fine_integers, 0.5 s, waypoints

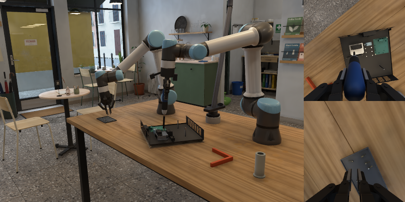R 506 -550 75, -10 11 -99, 86 -49 -14, 12. L 476 49 275, 6 -7 -100, -61 -79 2, 32. Camera 1423 1109 567, -61 -76 -22, -78 63 -3
50608,-54985,7502,-25909,-14969,423,1200,47592,4908,27522,29302,-9940,1218,3236

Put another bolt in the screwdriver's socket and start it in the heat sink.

50104,-59030,4944,-22801,-21509,30,1200,48190,6983,23814,29612,-10044,541,0
